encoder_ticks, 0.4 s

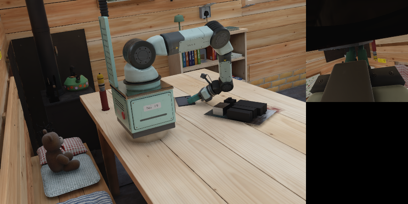R joints 3 82 24 84 26 62 32, 346 221 21, -64 62 -45, -69 -72 0, 10. Camera -417 -1296 622, 32 89 -33, 92 -37 -11
2087,2976,2318,2999,2339,2757,2407,10

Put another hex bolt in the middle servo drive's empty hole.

2087,2976,2318,2999,2339,2757,2408,0
